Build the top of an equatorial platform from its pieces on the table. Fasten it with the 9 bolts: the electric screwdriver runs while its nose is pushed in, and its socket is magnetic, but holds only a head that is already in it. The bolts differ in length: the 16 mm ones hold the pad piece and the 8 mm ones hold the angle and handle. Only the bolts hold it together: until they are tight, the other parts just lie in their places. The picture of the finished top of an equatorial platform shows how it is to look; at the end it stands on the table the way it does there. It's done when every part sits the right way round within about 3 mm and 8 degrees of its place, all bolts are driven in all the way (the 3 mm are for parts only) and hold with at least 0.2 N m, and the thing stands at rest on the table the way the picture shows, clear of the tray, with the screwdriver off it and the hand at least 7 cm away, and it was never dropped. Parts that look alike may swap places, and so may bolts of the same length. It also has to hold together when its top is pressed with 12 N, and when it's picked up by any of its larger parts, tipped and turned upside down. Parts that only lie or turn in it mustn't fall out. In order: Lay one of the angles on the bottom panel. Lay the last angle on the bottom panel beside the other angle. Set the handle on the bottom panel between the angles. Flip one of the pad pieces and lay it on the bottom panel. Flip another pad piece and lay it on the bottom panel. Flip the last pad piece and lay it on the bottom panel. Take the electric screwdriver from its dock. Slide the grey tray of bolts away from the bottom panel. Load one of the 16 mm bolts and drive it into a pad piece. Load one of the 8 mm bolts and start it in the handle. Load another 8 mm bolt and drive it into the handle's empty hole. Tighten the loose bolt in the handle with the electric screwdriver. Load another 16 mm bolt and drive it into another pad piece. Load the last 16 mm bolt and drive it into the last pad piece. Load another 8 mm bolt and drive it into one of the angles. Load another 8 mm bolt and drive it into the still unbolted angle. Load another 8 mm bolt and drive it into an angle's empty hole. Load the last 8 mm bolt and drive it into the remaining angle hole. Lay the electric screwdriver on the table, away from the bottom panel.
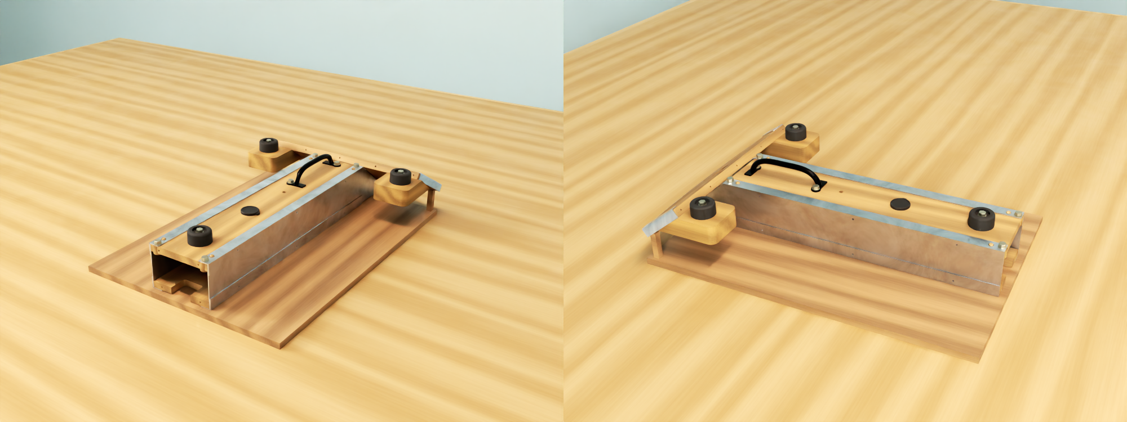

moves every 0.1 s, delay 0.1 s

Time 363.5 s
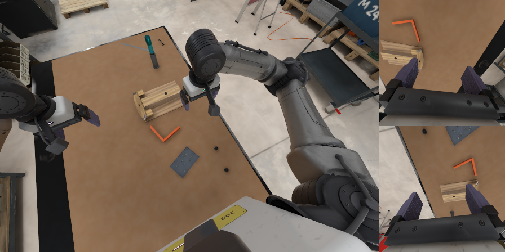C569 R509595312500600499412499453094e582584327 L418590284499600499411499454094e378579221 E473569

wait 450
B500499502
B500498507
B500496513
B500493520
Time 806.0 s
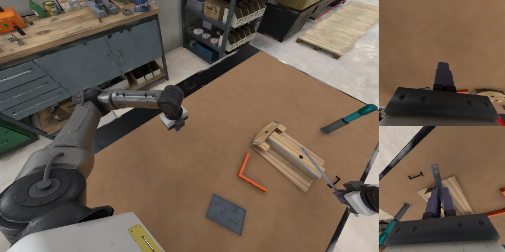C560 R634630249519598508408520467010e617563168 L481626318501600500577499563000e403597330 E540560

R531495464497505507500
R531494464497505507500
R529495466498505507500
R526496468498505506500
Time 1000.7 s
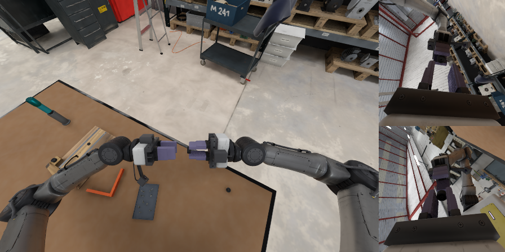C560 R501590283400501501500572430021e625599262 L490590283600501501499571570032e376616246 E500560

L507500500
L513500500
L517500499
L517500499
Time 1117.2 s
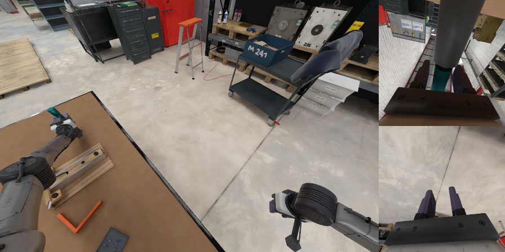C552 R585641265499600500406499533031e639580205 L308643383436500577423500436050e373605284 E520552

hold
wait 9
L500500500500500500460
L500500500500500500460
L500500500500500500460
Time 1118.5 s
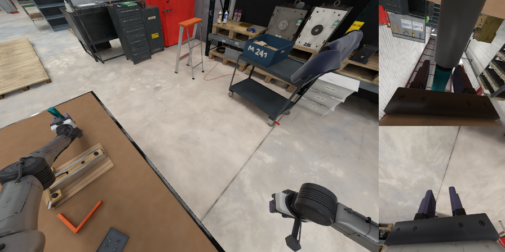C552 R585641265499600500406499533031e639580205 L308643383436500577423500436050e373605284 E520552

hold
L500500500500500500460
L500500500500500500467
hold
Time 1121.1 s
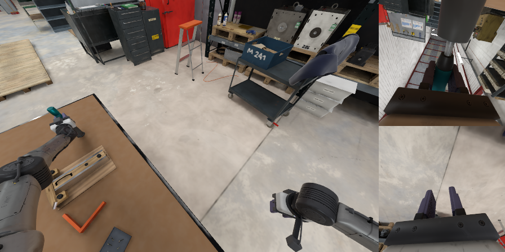C552 R587643268499600500405499531031e642582208 L309645381435500576424500435029e373607283 E520552

hold
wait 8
L500497500
L500494500
L499489500
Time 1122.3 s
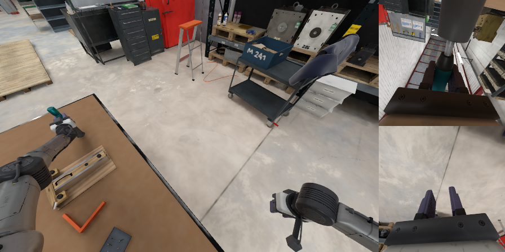C552 R587643268499600500405499531031e642582208 L309645381435500576424500435029e373606282 E520552

L498484501
L498480501
L500477500
L500477499
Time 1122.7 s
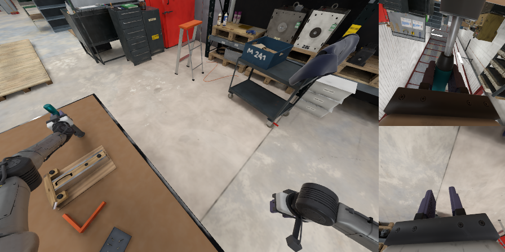C552 R587643268499600500405499531031e642582208 L308639381435500576424500435029e369602280 E520552

L499478499
L500477500
L500476501
L500477501
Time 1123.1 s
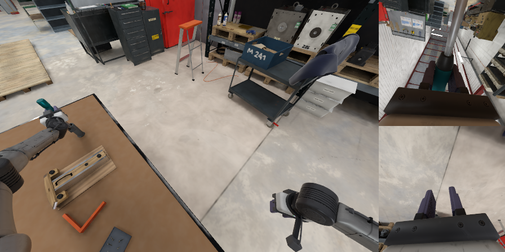C552 R587643268499600500405499531031e642582208 L309629381435500576424500435029e363595276 E520552

L500480501
L499486501
L500492501500500500500
L500495500
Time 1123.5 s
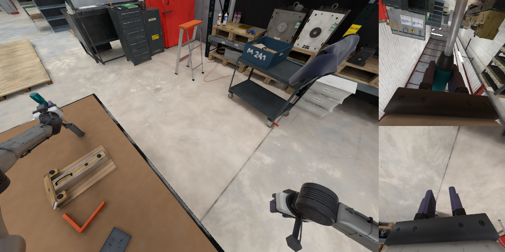C552 R587643268499600500405499531031e642582208 L308621381435500576424500435029e361590273 E520552

hold
hold
hold
hold
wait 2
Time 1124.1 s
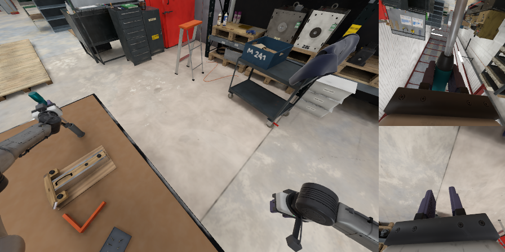C552 R587643268499600500405499531031e642582208 L309620381435500576424500435029e360589273 E520552

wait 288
L501500499499500499500
L505500497497501498500
L511501495494502497500
L517503491491503495500
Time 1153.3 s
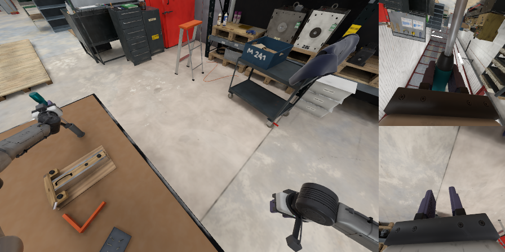C552 R587643268499600500405499531031e642582208 L310620380435504576424500435029e359588272 E520552

L525506487486505493500
L535507482482507491500
L541508478479507488500
L543510476477508488500
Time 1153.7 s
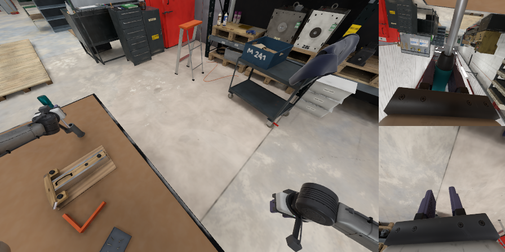C552 R587643268499600500405499531031e642582208 L323623373443529577419496442029e354577264 E520552

L545510475476509487500
L545510475476509487500
L544509475477509488500
L543506476478508488500
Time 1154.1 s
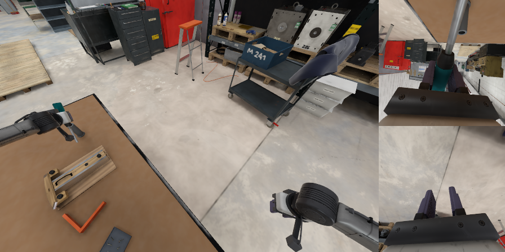C552 R587643268499600500405499531031e642582208 L343627362462564566411494455029e352566257 E520552

L543505476478509489500
L545505475479511491500
L545506473481514494500
L545507472483518496500
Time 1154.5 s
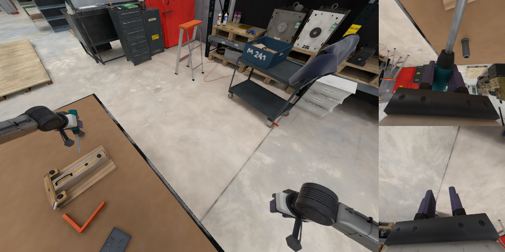C552 R587643268499600500405499531031e642582208 L362630351482587546405496470029e351562255 E520552

L543507474485521499500
L541507476488523501500
L541507476489524502500
L542507475490526503500
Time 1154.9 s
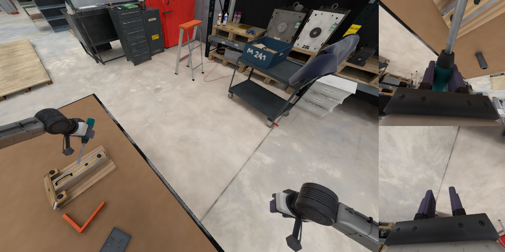C552 R587643268499600500405499531031e642582208 L381633339494595531400493504029e352561255 E520552

L544507475490527503500
L545507475489527502500
L545506476489526502500
L542506477490526503500
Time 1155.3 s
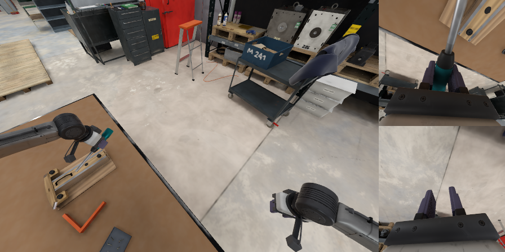C552 R587643268499600500405499531031e642582208 L400637328500599516410493544029e352566259 E520552

L537505479491524503500
L529503483493519502500
L521502488495514501500
L514502492497509501500e505509508
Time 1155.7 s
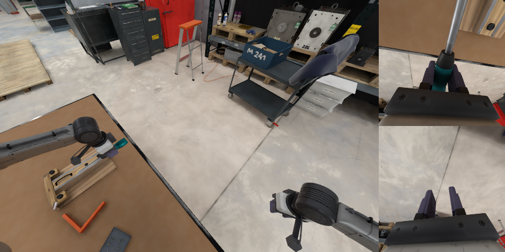C552 R587643268499600500405499531031e642582208 L415639320500600504430497571029e354576265 E520552

L509501495498505501500
L504500498499502500500
hold
hold
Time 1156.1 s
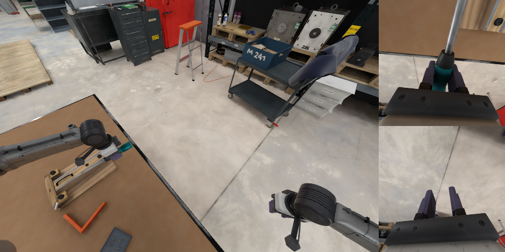C551 R584644262499600500406499533031e638582201 L416640315499600501436499577029e353580266 E520552

hold
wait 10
B500500502
B500500507
B499501513
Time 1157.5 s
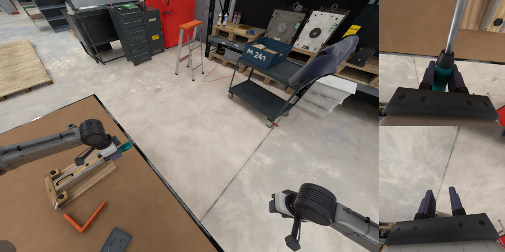C551 R584644262499600500406499533031e638582202 L416640315499600501436499577029e353579265 E520552

B499501518
B499500524
B499500529
B498501535
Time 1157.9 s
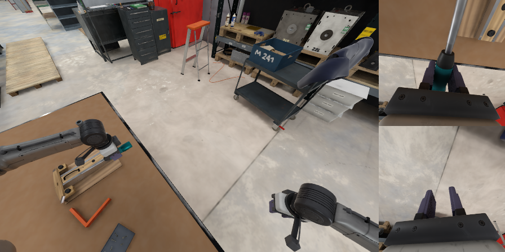C552 R576646265499600500405499533031e630584204 L407641317499600501435499576029e345581266 E520552

B498501540
B498502545
B498502549
B497502554
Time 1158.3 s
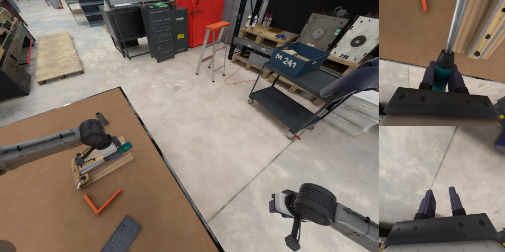C552 R579641266499600500405499531031e634579207 L409637315499600501434499575029e348576264 E520552

B497502559
B497502563
B497503566
B496504569
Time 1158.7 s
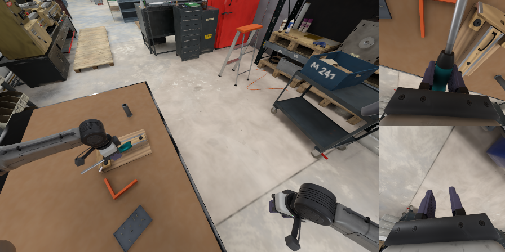C552 R576647264499600500405499531031e631585205 L406643313499600501434499575029e345582262 E520552

B496504572
B497505575
B497505578
B496505580
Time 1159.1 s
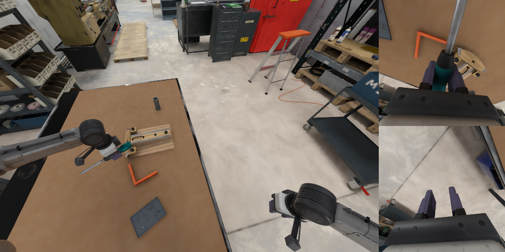C552 R579644265499600500405499530031e634582206 L408640313499600501433499575029e347579262 E520552

B497506582
B497507582
B497507584
B498507585
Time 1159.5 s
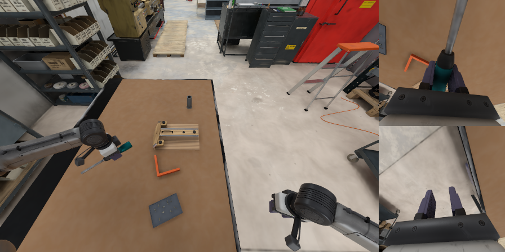C552 R581643265499600500404499530031e636581206 L410639311499600501433499574029e349578259 E520552

B499506584
B499507584
B499507584
B500507583
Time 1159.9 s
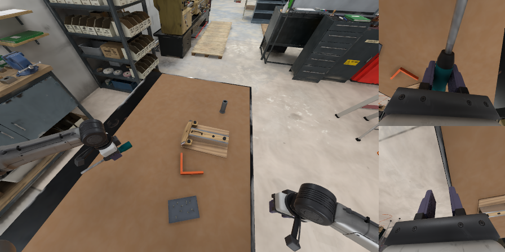C552 R578644266499600500405499531031e633582207 L408640315500600501434499575029e346579263 E520552

B500507582
B500506580
B501506577
B502506575
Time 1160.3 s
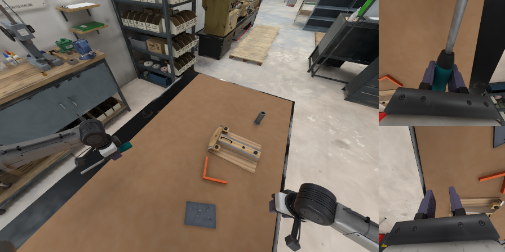C553 R582641266499600500404499529031e638579207 L412637312499600501433499574029e351576260 E520552

B502505572
B501505569
B501504565
B502504562
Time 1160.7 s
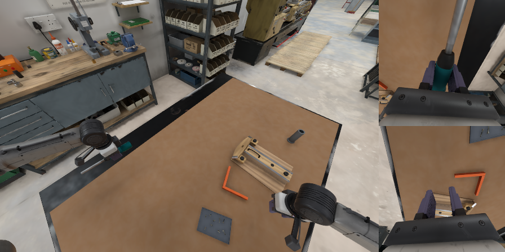C552 R582643265499600500405499531031e637581205 L412639314499600501434499575029e351578262 E520552

B502503558
B502503553
B501503549
B501502545
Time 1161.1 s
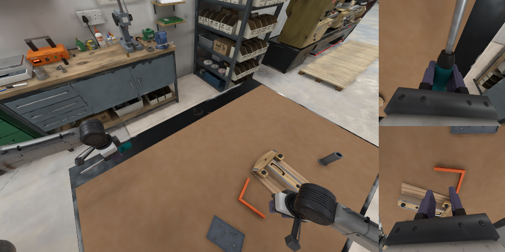C552 R576641264499600500405499532031e631579204 L407637314499600501434499576029e345576263 E520552

B502501539
B502501534
B501502529
B500501523
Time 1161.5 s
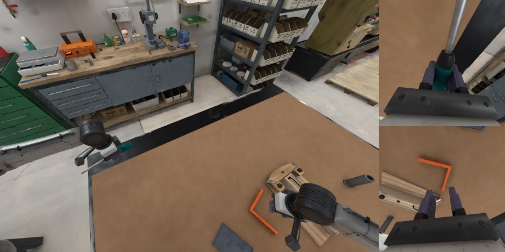C552 R581643263499600500405499532031e635581203 L412638314499600501435499576029e349578264 E520552

B501500518
B501500512
B500501506
hold
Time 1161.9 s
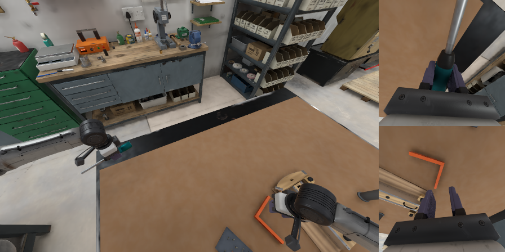C552 R581648262499600500406499533031e635586202 L413644315499600501436499576029e350583265 E520552

hold
hold
hold
R499500500
